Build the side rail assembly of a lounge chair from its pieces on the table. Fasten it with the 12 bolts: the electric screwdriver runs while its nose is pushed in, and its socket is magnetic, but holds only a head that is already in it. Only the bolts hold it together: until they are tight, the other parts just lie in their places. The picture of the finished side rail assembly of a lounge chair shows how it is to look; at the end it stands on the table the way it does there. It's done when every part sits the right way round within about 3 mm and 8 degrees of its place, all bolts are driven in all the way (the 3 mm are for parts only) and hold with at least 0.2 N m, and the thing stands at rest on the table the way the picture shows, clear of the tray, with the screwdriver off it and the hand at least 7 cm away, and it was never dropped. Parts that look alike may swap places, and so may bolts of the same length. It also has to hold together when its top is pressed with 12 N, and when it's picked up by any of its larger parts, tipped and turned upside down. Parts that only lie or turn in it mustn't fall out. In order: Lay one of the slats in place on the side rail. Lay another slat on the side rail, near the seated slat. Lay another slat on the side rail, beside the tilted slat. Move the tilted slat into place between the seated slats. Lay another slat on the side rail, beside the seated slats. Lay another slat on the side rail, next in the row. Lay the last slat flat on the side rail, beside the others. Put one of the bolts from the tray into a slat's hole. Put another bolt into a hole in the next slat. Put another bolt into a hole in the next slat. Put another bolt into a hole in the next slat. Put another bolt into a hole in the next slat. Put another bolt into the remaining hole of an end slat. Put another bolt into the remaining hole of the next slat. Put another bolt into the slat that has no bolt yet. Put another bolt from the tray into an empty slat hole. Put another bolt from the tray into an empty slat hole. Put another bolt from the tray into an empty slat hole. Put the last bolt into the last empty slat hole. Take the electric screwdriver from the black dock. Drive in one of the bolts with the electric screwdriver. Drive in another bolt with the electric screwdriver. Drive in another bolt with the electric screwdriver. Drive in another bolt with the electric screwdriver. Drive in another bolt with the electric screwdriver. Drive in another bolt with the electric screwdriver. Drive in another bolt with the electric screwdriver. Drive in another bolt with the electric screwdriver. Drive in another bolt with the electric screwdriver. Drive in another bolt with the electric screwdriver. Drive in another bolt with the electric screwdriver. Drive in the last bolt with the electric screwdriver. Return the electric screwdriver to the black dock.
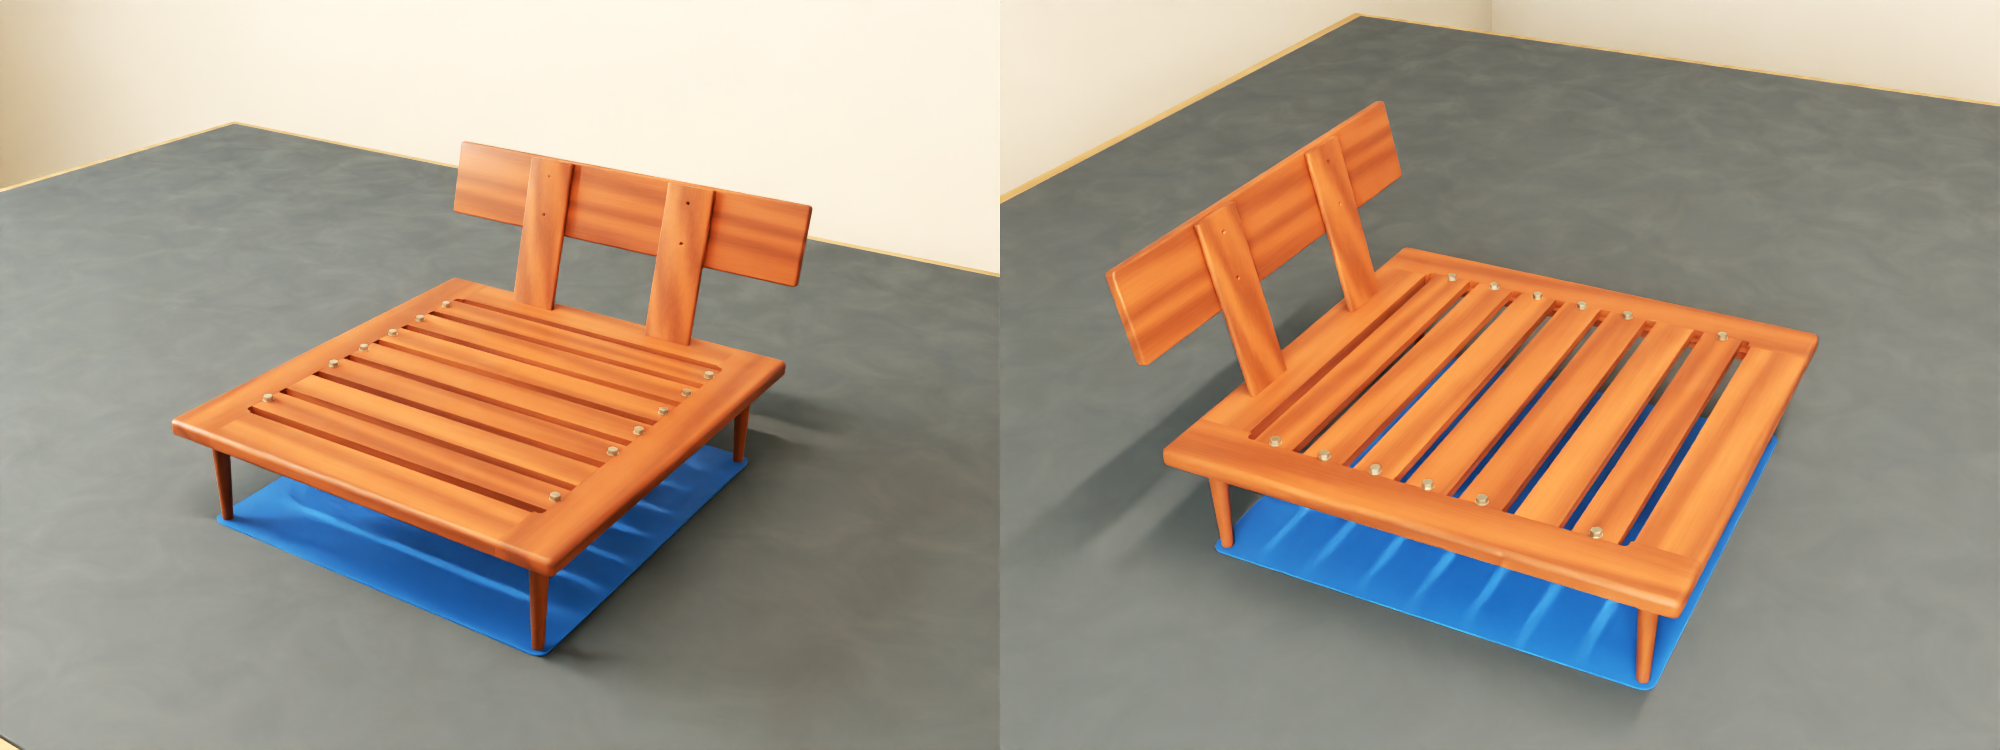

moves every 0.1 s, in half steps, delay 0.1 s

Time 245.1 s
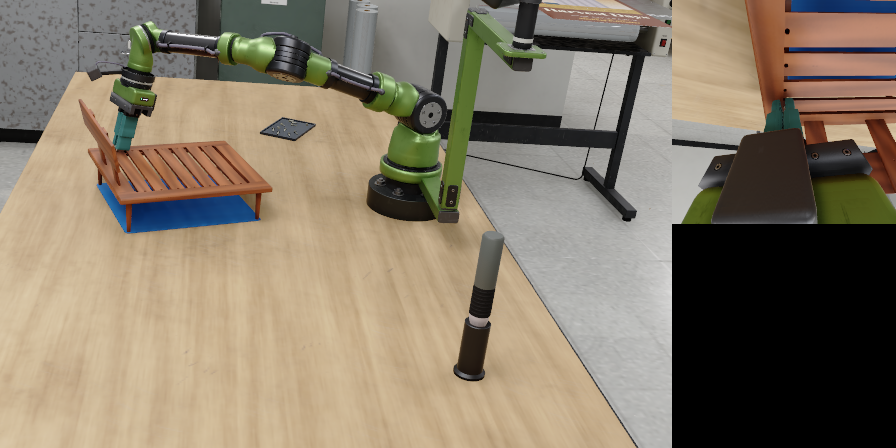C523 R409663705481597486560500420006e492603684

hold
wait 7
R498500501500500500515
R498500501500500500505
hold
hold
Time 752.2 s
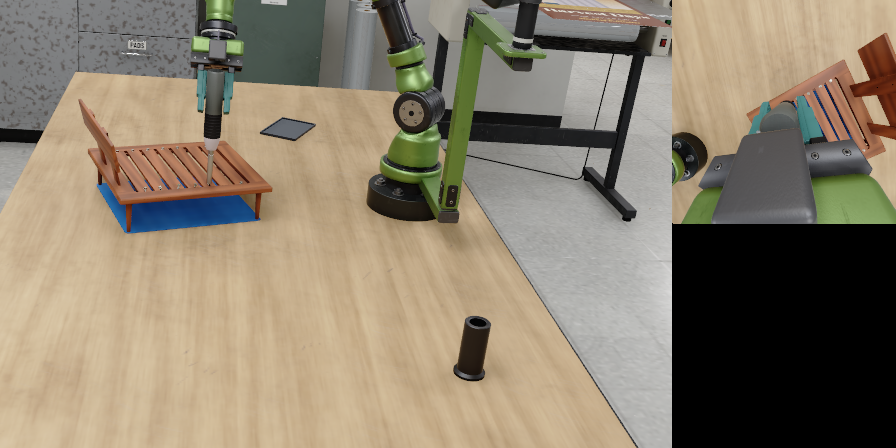C523 R460627667503589455401498489036e528559722

R504510500
hold
hold
hold
hold
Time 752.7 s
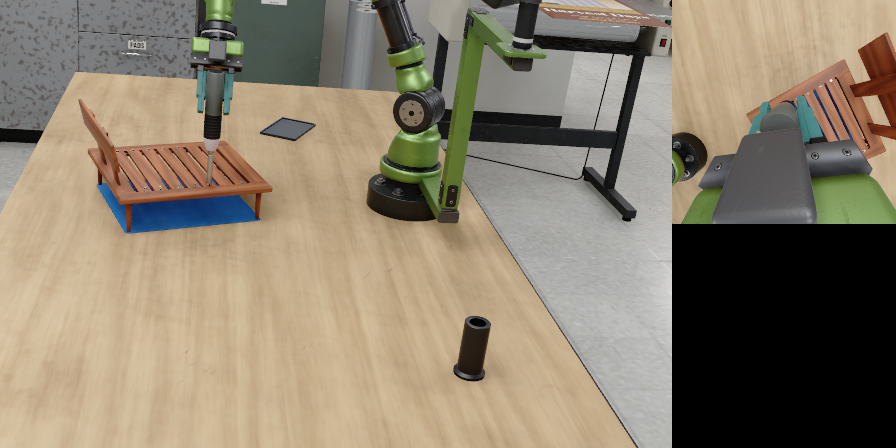C523 R460627666503589455401498489036e528559722

hold
hold
hold
hold
hold
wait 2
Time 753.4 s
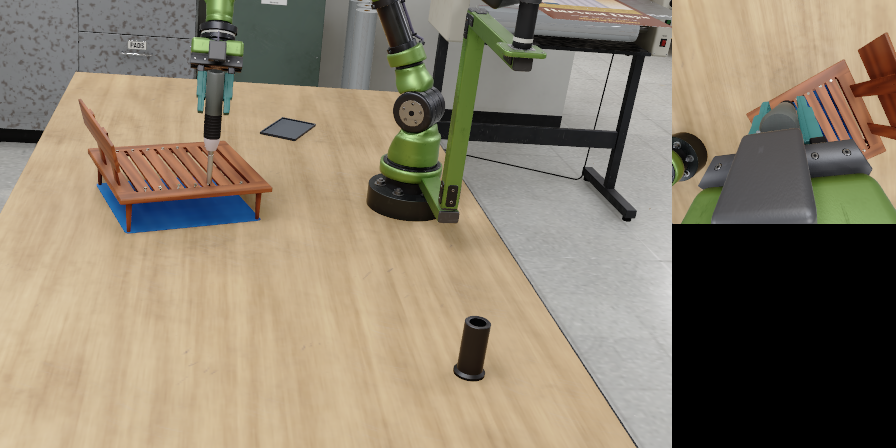C523 R460627666503589455401498489036e528559722

hold
hold
hold
hold
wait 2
R503504501
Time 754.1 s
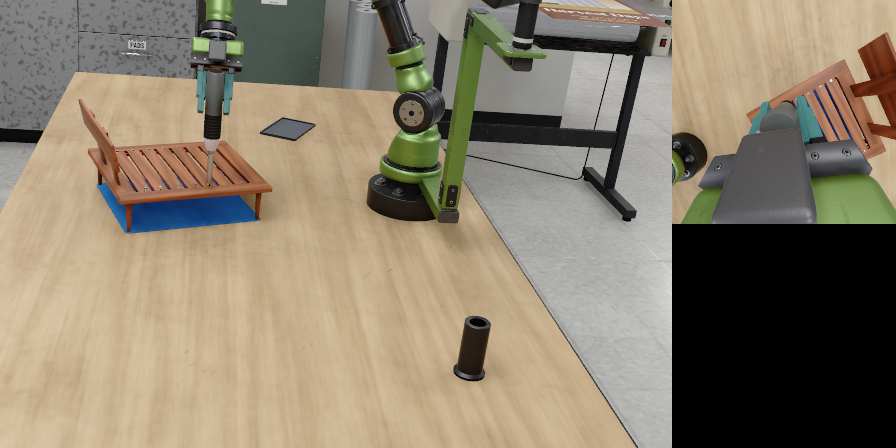C523 R460627666503589455401498489036e528559722

R503500501
R501498502
R503496501
R503498501
R503498501
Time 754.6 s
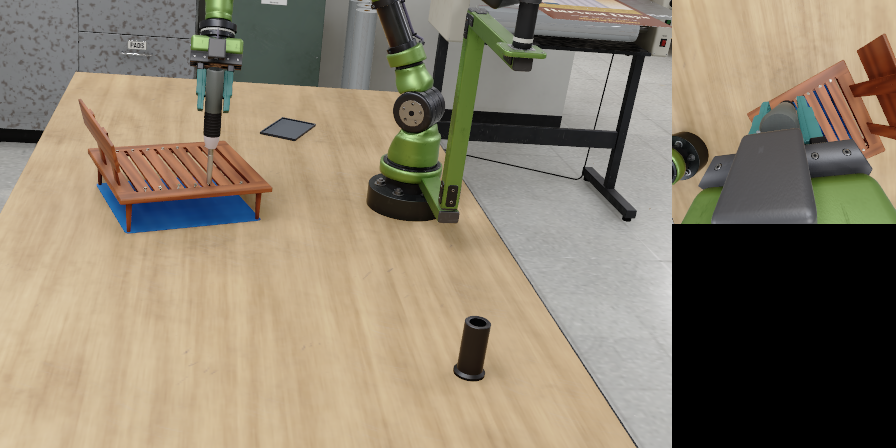C523 R460626667503589455401498489036e528559722

hold
hold
hold
hold
hold
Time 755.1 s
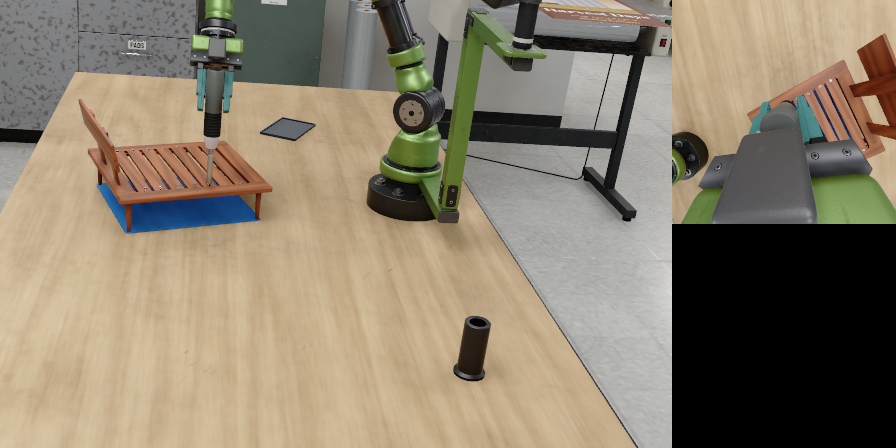C523 R460626667503589455401498489036e528559722

hold
hold
hold
hold
hold
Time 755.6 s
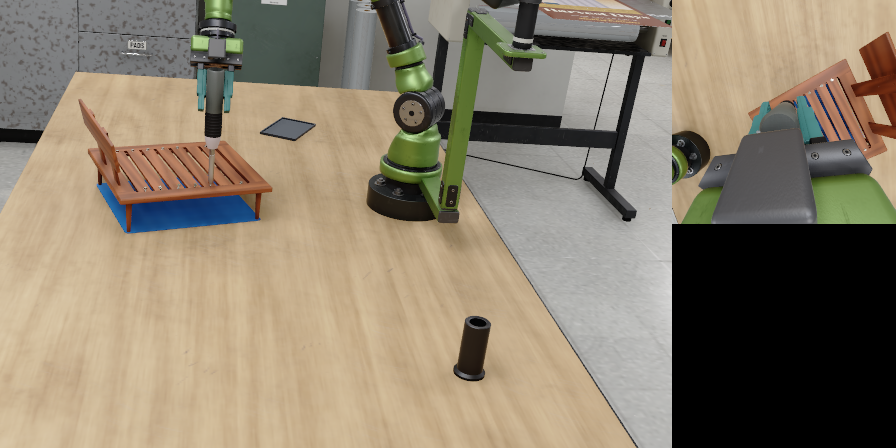C523 R460626667504590456401499489036e528559722

hold
R498500501
R498502501
R499506503
R501510502
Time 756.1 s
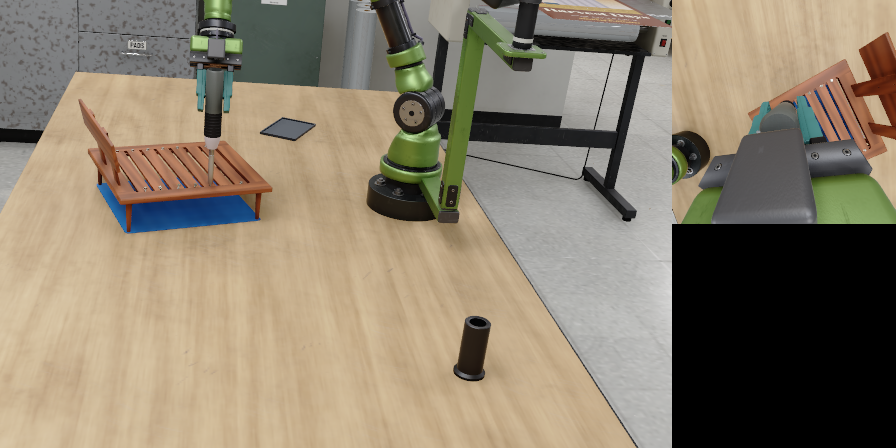C523 R460626667505589455401500489036e527559722

R501512502
R501510502
R500510500
R500510500
hold
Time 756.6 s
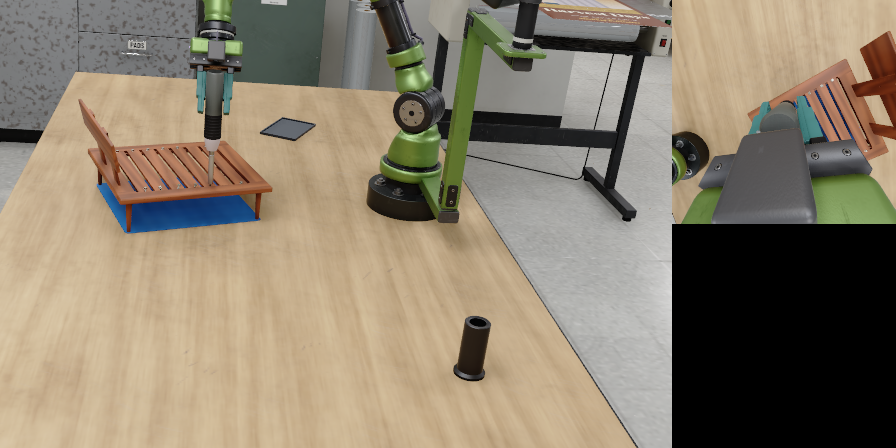C523 R460627666504589455401499489036e527559722

hold
hold
hold
hold
hold
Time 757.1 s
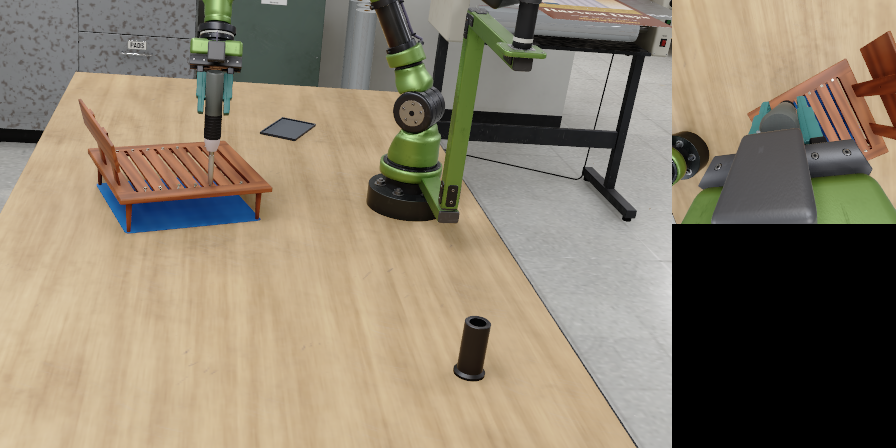C523 R460627666505589455401499489036e527559722

hold
hold
hold
R501508502
R500510500
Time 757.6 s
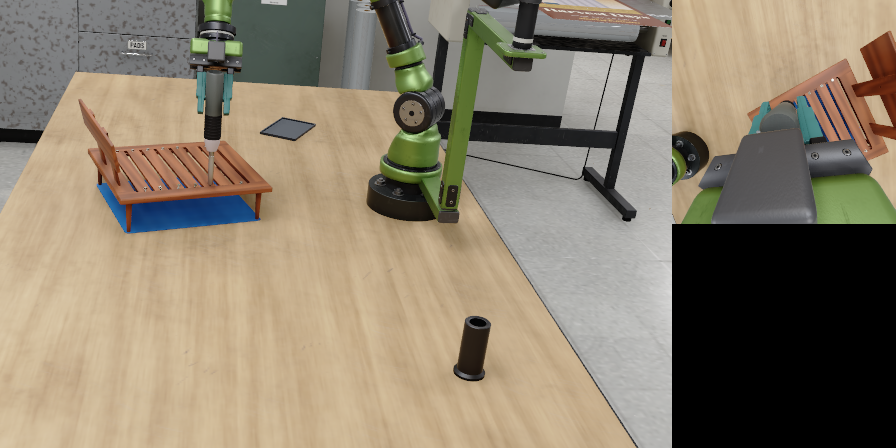C523 R460628667504589455401499489036e527559722

R500510500
R500510500
hold
hold
hold
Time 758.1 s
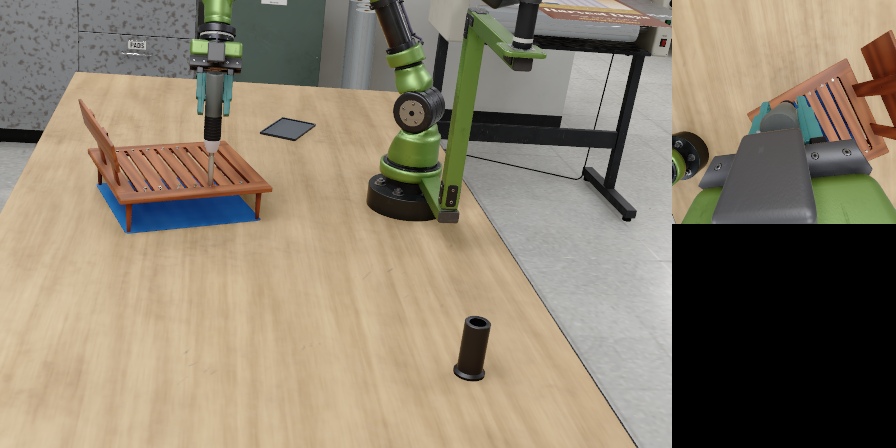C523 R460628666505590456401499489036e527559722

hold
R500510500
hold
R499510503
hold
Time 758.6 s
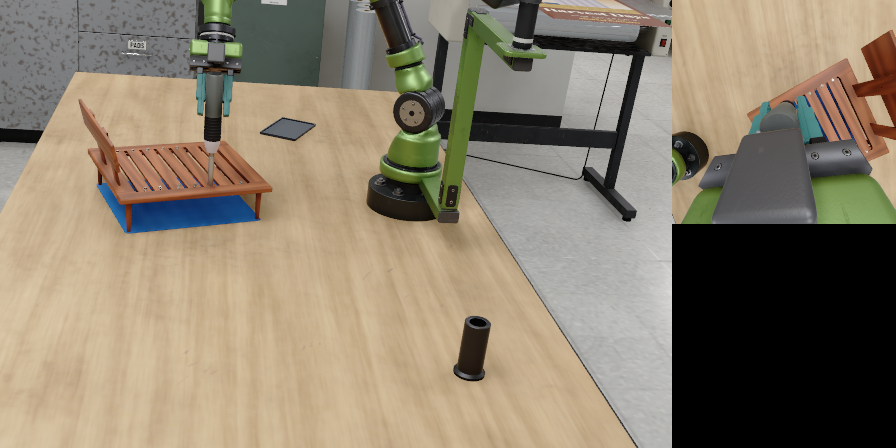C523 R460628666505589456401500489036e527559722

hold
R500510500
R501510502
hold
hold
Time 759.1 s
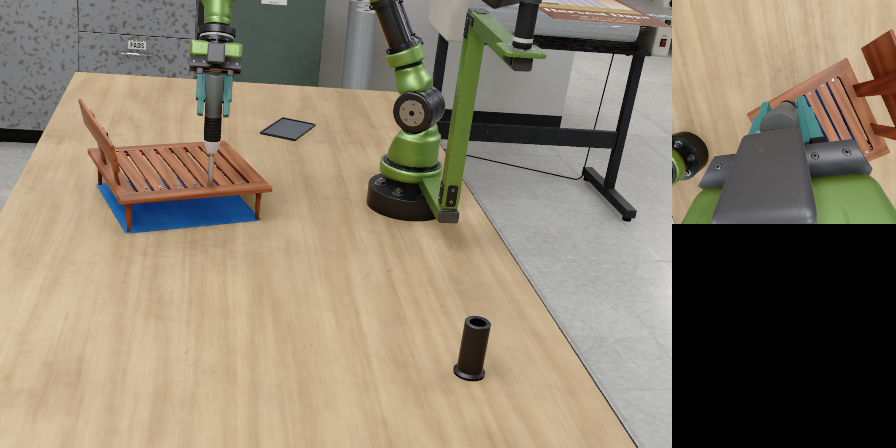C523 R460628667505589455401499489036e527559723

hold
hold
hold
hold
hold
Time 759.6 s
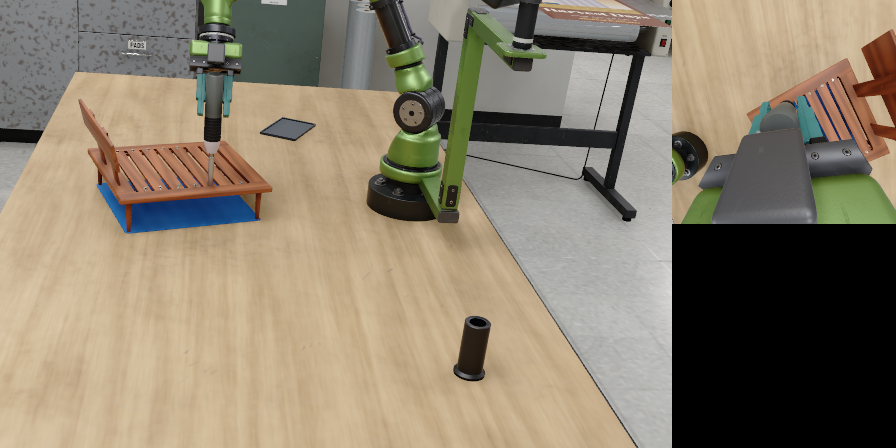C523 R460628667505589455401499489036e527559723

hold
hold
hold
hold
hold
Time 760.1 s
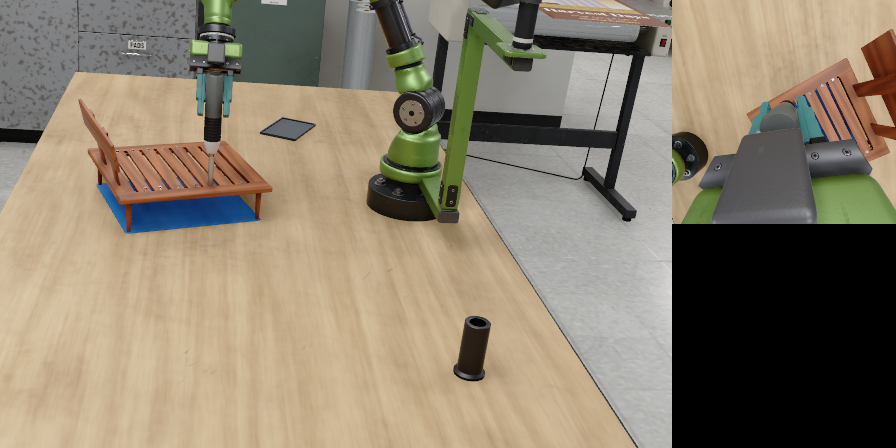C523 R460628667505589455401499489036e527559723

hold
hold
hold
hold
hold
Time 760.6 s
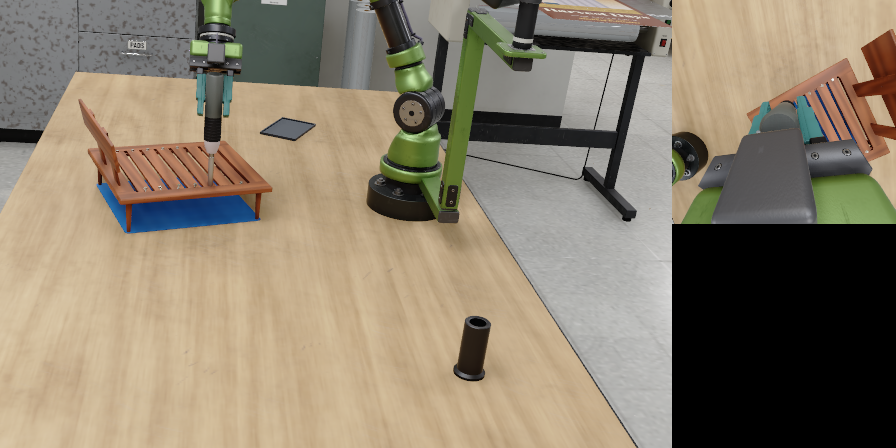C523 R460628667505589455401499489036e527559723

hold
hold
hold
hold
hold
hold
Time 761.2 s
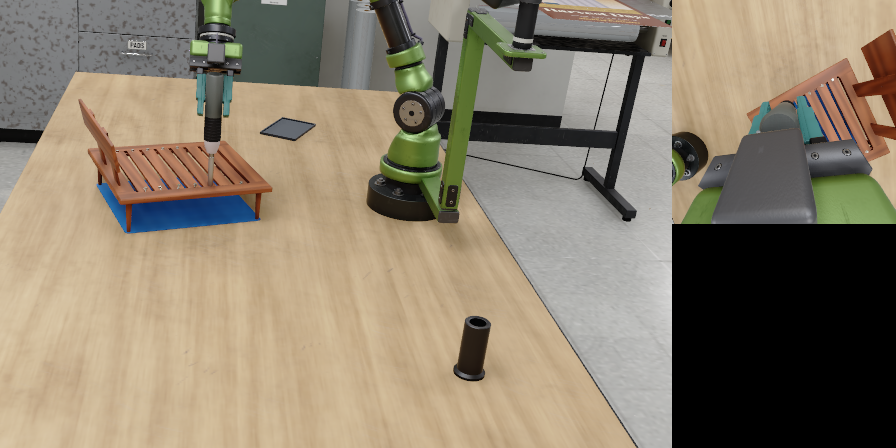C523 R460628667505589455401499489036e527559723

R501502502
R500490500
R500478500
R497468499
R487468493
R473480482
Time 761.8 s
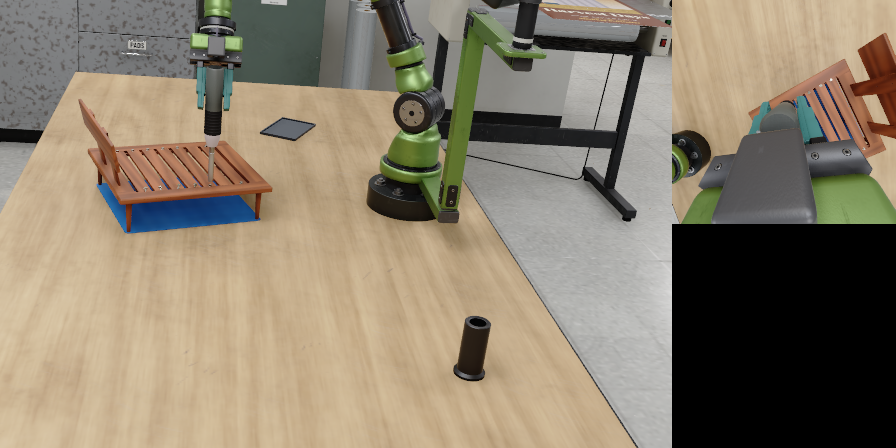C523 R459623666505590456401500489036e527559722

R469490480
R476494483
R487496491
R494498496
hold
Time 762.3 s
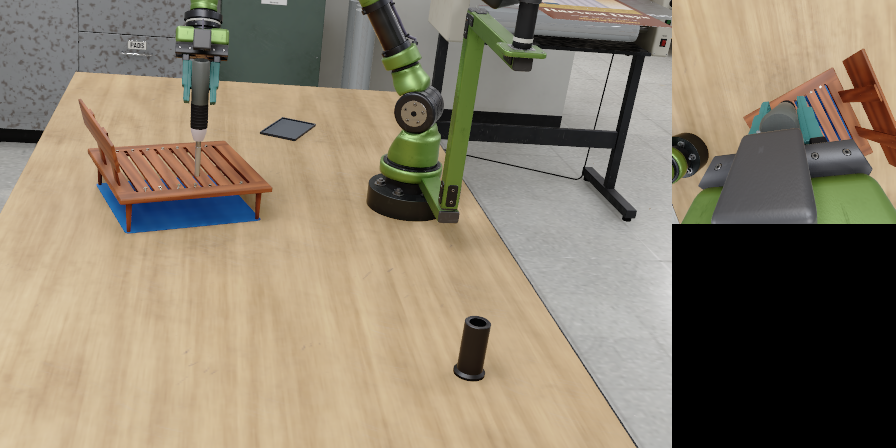C523 R454622662505590456401500489036e521562721

R500498500
hold
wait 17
R499506503
R498514505
R498516505
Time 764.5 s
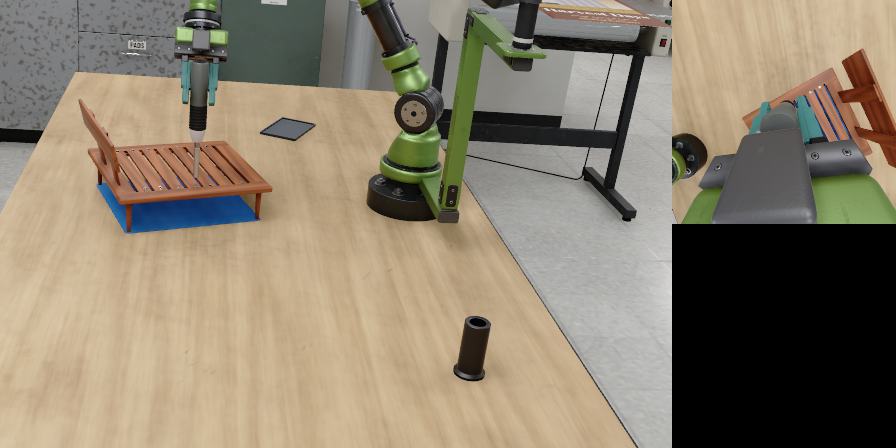C523 R453623663505590456401500489036e521562721

R496514502
R498510501
R502506499
R502504499
R502506499
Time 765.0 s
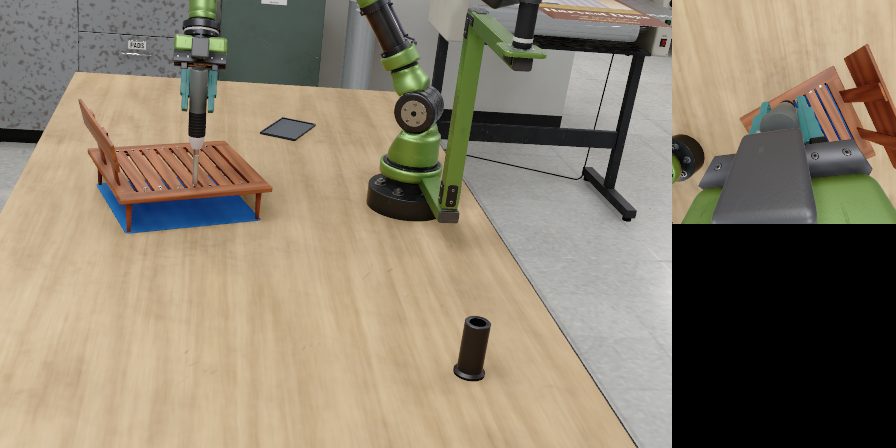C523 R453626663505590456401499489036e520563721

R500510500
R500514500
hold
hold
R499504503
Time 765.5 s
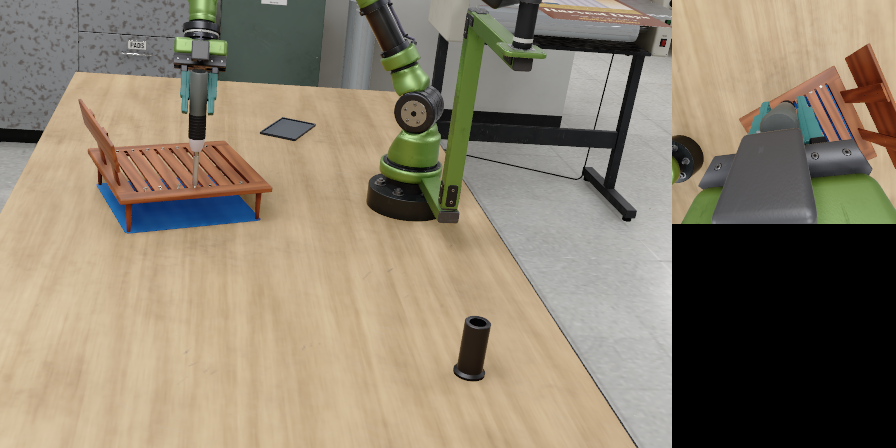C523 R453627663504590456401499489036e520563721

R498498501
R498496501
R498496501
hold
hold
